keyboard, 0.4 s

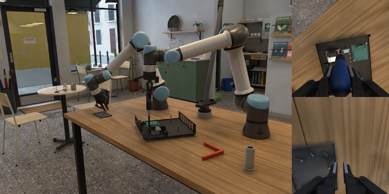R -336 523 1933, 36 91 23, 76 -42 49, 13. L 10 333 1476, -4 100 0, -3 0 100, 32. Camera 567, -1 22 97, 100 3 0

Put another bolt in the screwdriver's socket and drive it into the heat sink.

L> d1 f2 s2 x32
